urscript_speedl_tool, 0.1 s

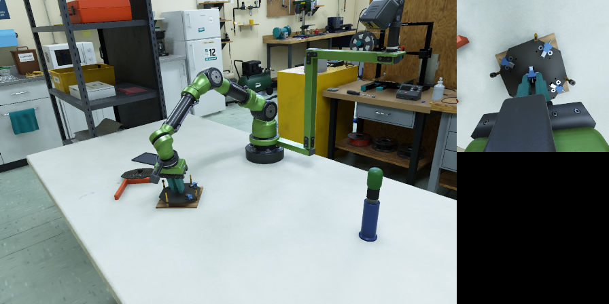R -211 545 1010, 8 95 30, 97 0 -24, 15. Camera 590, -2 38 92, 100 6 0

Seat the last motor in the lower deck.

speedl(in_tool([-0.008, 0.006, 0.005, 0.06, -0.30, -0.01]), a=5)
rq_move(227)
